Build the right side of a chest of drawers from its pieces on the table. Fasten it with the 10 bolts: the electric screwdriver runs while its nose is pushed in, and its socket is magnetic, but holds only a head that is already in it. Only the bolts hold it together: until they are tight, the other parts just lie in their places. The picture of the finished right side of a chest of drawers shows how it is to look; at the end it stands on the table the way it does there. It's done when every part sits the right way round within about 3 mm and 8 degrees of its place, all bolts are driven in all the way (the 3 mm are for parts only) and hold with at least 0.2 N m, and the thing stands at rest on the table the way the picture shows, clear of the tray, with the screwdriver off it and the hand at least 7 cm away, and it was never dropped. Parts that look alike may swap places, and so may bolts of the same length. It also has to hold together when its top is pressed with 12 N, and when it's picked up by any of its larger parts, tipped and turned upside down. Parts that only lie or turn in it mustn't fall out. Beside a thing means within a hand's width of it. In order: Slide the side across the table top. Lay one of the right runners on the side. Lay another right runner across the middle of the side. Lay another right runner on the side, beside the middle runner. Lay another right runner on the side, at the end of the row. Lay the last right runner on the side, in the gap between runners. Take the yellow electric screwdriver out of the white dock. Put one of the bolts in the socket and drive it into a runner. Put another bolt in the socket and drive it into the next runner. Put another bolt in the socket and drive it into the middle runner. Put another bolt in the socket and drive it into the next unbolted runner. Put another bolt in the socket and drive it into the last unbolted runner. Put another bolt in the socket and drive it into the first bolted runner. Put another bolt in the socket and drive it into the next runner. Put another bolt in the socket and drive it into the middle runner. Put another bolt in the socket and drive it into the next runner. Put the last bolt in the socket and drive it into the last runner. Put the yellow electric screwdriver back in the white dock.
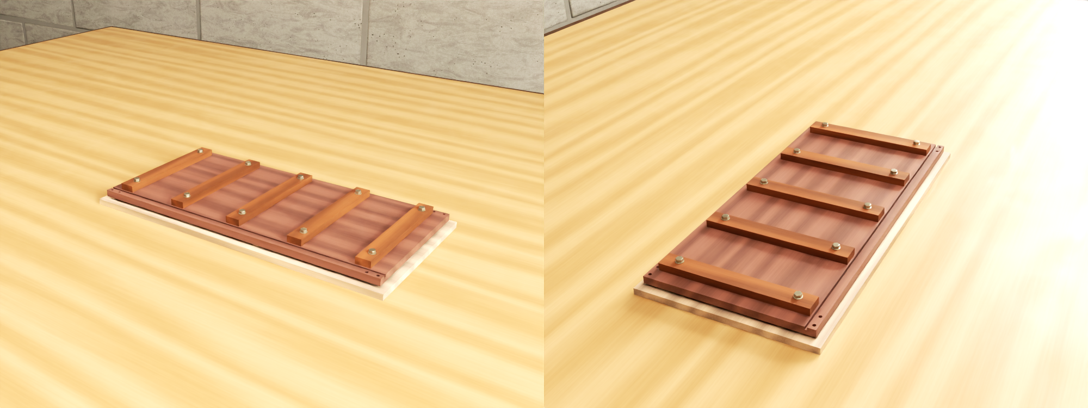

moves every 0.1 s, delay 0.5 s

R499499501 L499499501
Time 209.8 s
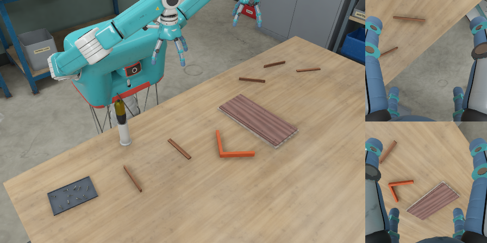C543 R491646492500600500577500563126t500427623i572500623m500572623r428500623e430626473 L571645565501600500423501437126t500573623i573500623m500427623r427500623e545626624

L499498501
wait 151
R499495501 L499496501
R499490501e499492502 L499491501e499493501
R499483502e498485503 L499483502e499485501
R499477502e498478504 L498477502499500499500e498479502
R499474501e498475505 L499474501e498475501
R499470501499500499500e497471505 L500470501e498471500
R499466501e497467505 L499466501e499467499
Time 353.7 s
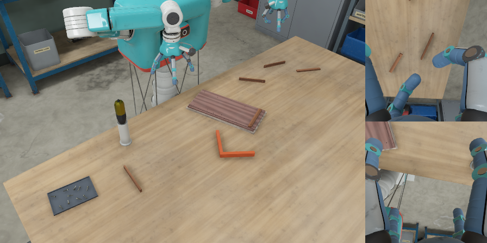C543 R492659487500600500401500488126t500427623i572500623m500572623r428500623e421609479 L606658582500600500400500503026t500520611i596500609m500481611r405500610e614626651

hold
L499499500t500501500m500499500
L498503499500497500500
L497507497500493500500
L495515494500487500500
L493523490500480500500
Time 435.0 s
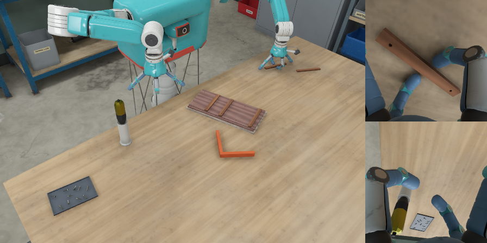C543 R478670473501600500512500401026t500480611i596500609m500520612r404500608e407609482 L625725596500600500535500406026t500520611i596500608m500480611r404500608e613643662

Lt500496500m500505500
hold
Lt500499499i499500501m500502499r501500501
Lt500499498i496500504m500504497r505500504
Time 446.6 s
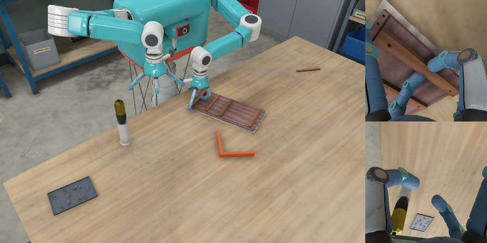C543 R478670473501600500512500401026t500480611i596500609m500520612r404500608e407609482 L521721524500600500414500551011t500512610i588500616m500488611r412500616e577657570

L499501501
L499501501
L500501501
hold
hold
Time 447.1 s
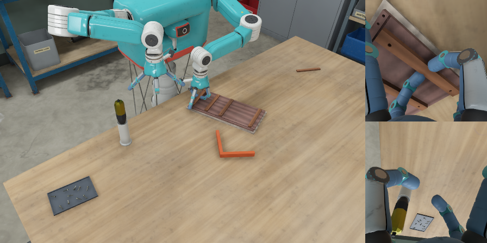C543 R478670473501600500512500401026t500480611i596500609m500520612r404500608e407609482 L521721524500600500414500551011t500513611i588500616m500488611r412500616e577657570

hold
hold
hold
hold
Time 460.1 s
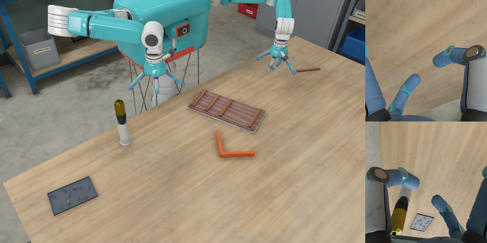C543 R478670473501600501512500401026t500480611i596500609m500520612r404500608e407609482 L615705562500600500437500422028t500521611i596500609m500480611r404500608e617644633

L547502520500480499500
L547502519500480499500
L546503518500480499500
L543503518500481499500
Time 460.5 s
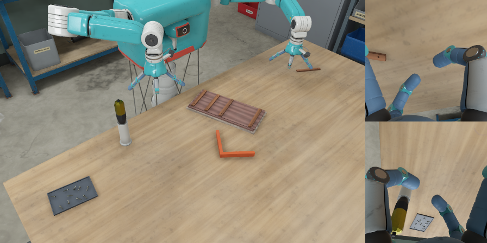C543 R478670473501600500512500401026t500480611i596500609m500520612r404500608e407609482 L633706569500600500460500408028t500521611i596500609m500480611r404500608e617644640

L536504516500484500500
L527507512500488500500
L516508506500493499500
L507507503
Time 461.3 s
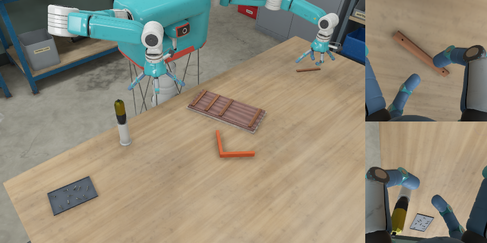C543 R478670473501600500512500401026t500480611i596500609m500520612r404500608e407609482 L669711583499600500513500401028t500521611i596500609m500480611r404500608e617649634

hold
hold
hold
hold
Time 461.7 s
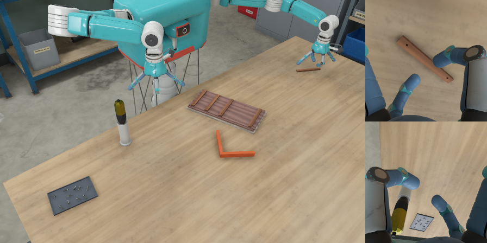C543 R478670473501600500512500401026t500480611i596500609m500520612r404500608e407609482 L671714584500600500515500401028t500521611i596500609m500480611r404500608e617650632

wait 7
Lt500499500
L496502502
L492507504
L489513506
L487518507
L489517505
L495512504
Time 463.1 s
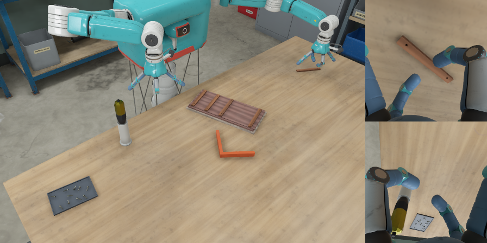C543 R478670473501600500512500401026t500480611i596500609m500520612r404500608e407609482 L671714584500600500515500401027t500520611i596500609m500480611r404500608e617650632

L498506502
hold
hold
hold
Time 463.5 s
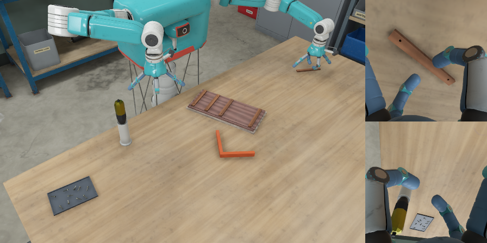C543 R478670473501600500512500401026t500480611i596500609m500520612r404500608e407609482 L667719586500600500515500401027t500520611i596500609m500480611r404500608e617652638

hold
hold
hold
hold
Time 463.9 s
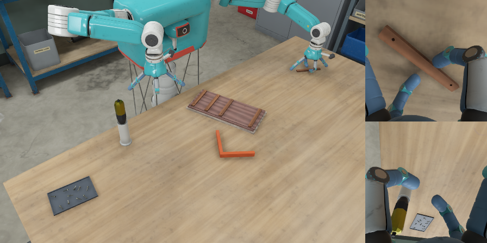C543 R478670473501600500512500401026t500480611i596500609m500520612r404500608e407609482 L665723587500600500515500401027t500520611i596500609m500480611r404500608e617653639

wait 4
L500500500
L501502500
L501503500
L500502500
L500501501
L500500501
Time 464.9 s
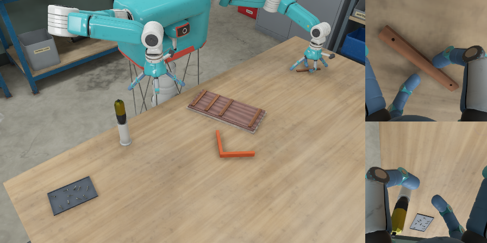C543 R478670473501600500512500401026t500480611i596500609m500520612r404500608e407609482 L665723587500600500515500401027t500520611i596500609m500480611r404500608e617653639

L499500501
Lm500501500
L500498500
L500498500
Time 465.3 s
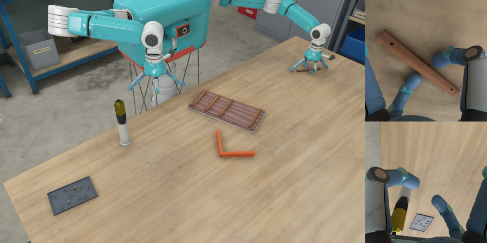C543 R478670473501600500512500401026t500480611i596500609m500520612r404500608e407609482 L666725587500600500515500401027t500520611i596500609m500480611r404500608e617654638

hold
L499499501
hold
hold
Lm500499500
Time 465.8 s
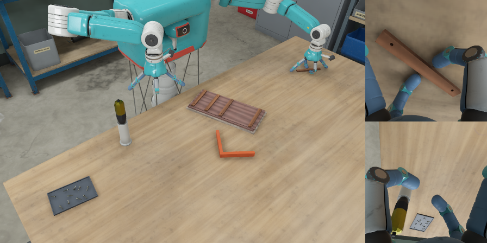C543 R478670473501600500512500401026t500480611i596500609m500520612r404500608e407609482 L666725587500600500515500401026t500519611i596500609m500480611r404500608e617655638

Lt500501500
hold
Lt500498501m500502501
L499500500t500496501m500504501
Lt500495500
Lt500495500m500505500
Lt500496500m500505500
Lt500496500m500505500
Lt500500499m500502499
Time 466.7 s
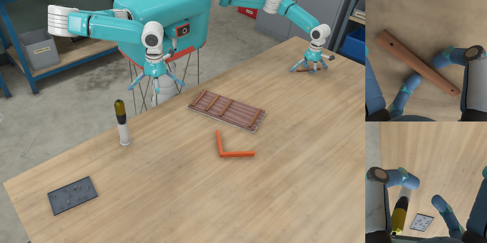C543 R478670473501600500512500401026t500480611i596500609m500520612r404500608e407609482 L666726587500600500515500401026t500520611i596500609m500481611r404500608e617655638

Lt500498498i497500503m500505497r502500502
Li495500504m500504497r504500504
Li495500504m500504498r505500504
Li495500504m500503499r505500504
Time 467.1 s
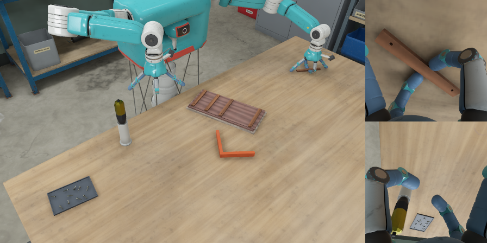C543 R478670473501600500512500401026t500480611i596500609m500520612r404500608e407609482 L666725587500600500515500401015t500514611i596500609m500485611r404500608e617655638

Li495500504r505500504
Lr505500504
L500499501i495500504
Lr505500504
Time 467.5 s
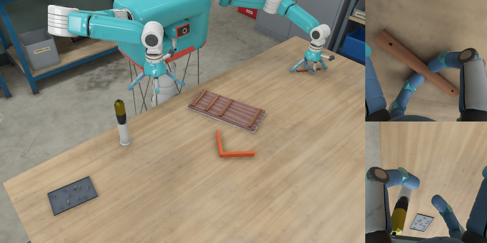C543 R478670473501600500512500401026t500480611i596500609m500520612r404500608e407609482 L666726587500600500515500401012t500513610i594500610m500488610r405500610e617655638

Li495500504
L500499501500499500500r505500504
hold
hold
Lr505500504
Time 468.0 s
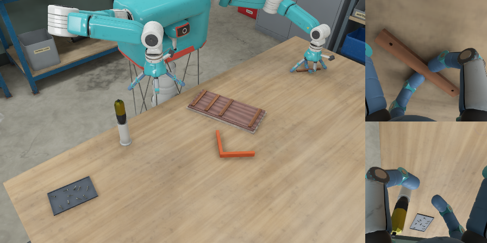C543 R478670473501600500512500401026t500480611i596500609m500520612r404500608e407609482 L666726587500600500515500401012t500513610i592500612m500488610r407500611e617655638

hold
hold
hold
hold
hold
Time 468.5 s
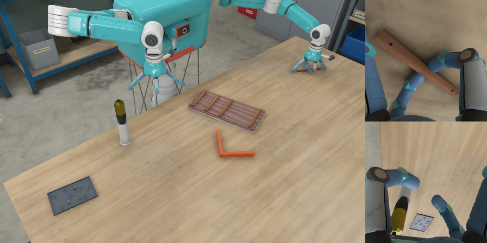C543 R478670473501600500512500401026t500480611i596500609m500520612r404500608e407609482 L666726587500600500516500401012t500513610i592500613m500488610r407500612e617655638

hold
hold
hold
hold
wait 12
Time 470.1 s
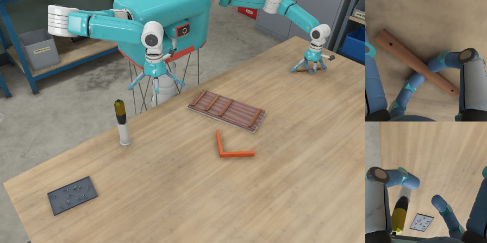C543 R478670473501600500512500401026t500480611i596500609m500520612r404500608e407609482 L666725587500600500516500401012t500513610i592500613m500488610r407500612e617655638

Lm500504498
hold
hold
hold
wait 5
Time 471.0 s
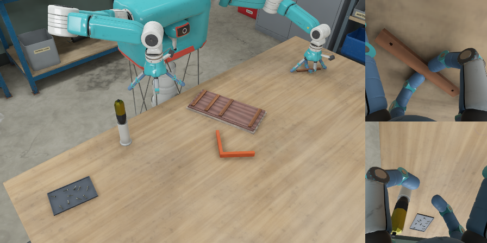C543 R478670473501600500512500401026t500480611i596500609m500520612r404500608e407609482 L666725587500600500516500401011t500513610i592500613m500488610r407500612e617655638

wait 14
Lt500498500
hold
Lt500497499
hold
hold
hold
hold
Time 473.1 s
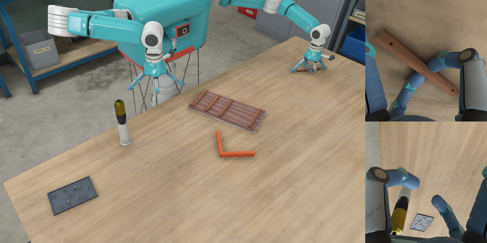C543 R478670473501600500512500401026t500480611i596500609m500520612r404500608e407609482 L666725587500600500516500401011t500513610i592500613m500488610r407500612e617655638

hold
hold
L499498500
L499496500
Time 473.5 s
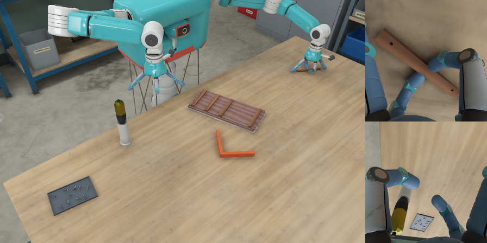C543 R478670473501600500512500401026t500480611i596500609m500520612r404500608e407609482 L666725587500600500516500401011t500513611i592500613m500488610r407500612e617655638

L499489500
L499481499t500497498
L494475494499498500500
L487473489500496500500
L478477482500495500500
L471483475500493500500
L466487471500491500500
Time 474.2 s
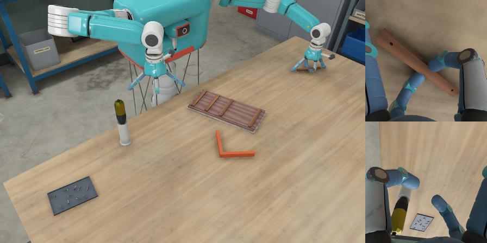C543 R478670473500600501512500401026t500480611i596500609m500520612r404500608e407609482 L665723587500600500516500401011t500512611i588500615m500488610r411500615e617654638

L463488470500491500500
L462489470500491501500
L462490469500491501500
L463490468500491500500
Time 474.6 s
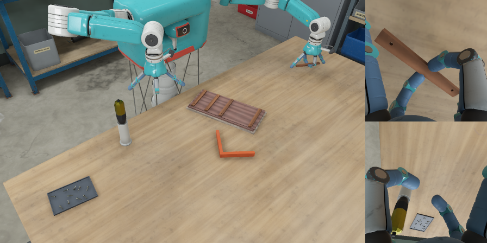C543 R478670473501600500512500401026t500480611i596500609m500520612r404500608e407609482 L659714580500600500522500402011t500512611i588500616m500488610r412500615e617649640

L464489469500491500500
L464489470500491500500
L463490470500491500500
L463491469500491500500
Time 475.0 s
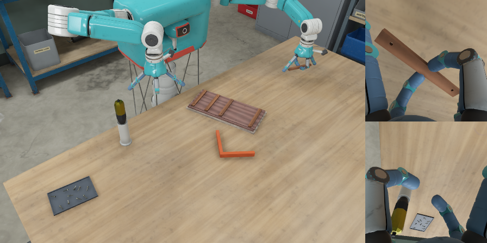C543 R478670473501600500512500401026t500480611i596500609m500520612r404500608e407609482 L643709567500600500535500406011t500512611i588500616m500488610r412500615e617647636

L464492469500491500500
L465495469499491500500
L465499468499490500500
L464502469500490500500
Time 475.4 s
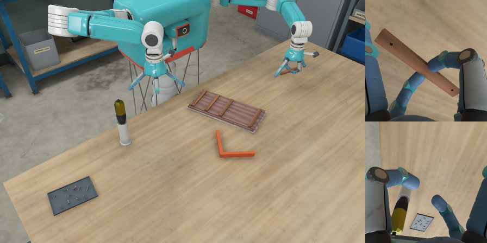C543 R478670473501600500512500401026t500480611i596500609m500520612r404500608e407609482 L628706554500600500547500412011t500512611i588500616m500488610r412500615e617647627

L462505469500491500500
L461506470500491500500
L462505470500491500500
L462505470499491500500
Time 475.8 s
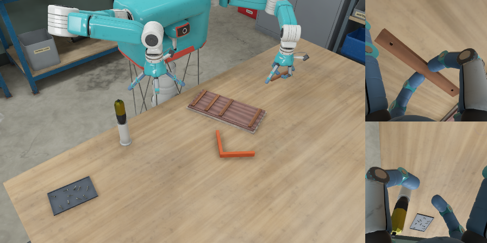C543 R478670473501600500512500401026t500480611i596500609m500520612r404500608e407609482 L612704540500600499559499419011t500512611i588500616m500488610r412500615e614647615

L462504469499491500500
L463504469500491500500t500497498
L463504469500491500500m500503499
L464504470499491500500
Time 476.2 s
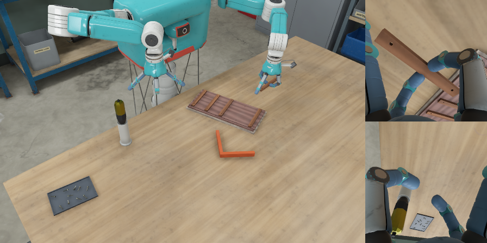C543 R478670473501600500512500401026t500480611i596500609m500520612r404500608e407609482 L596706527500600500570499428011t500512611i588500616m500488610r412500615e608650600

L468505473499492500500
L475508479500494500500
L482510486500496500500m500505497
L489509493
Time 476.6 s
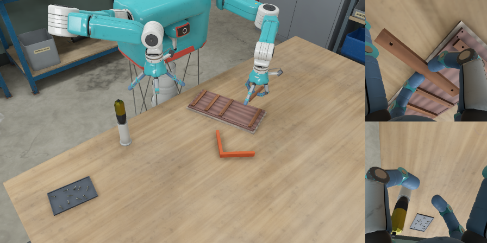C543 R478670473501600500512500401026t500480611i596500609m500520612r404500608e407609482 L582709515500600500578500437011t500512611i588500616m500488610r412500615e598652586

L495506498499499500500
hold
hold
hold
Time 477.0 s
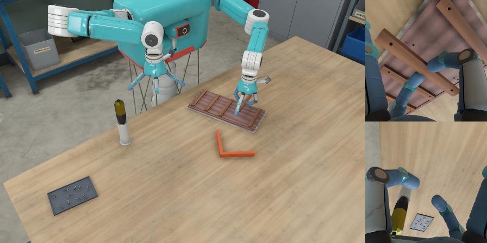C543 R478670473501600500512500401026t500480611i596500609m500520612r404500608e407609482 L568713503500600500585500447011t500512610i588500616m500488611r412500615e585653574

hold
hold
hold
hold
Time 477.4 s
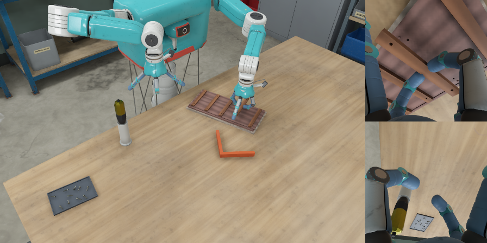C543 R478670473501600500512500401026t500480611i596500609m500520612r404500608e407609482 L566716501500600499586499449011t500512610i588500616m500488611r412500615e582655572

hold
hold
hold
hold
hold
Lt500497499
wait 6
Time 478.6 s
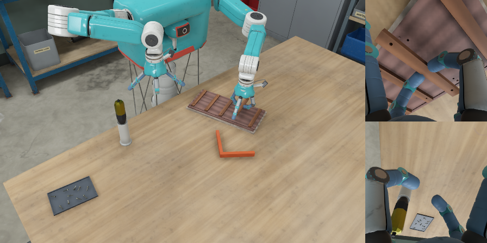C543 R478670473501600500512500401026t500480611i596500609m500520612r404500608e407609482 L566716501500600499586499448011t500512610i588500616m500488611r412500615e582655572

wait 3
Lt500497498
L499500499
L498503497
L497506494
L497508492501499499500
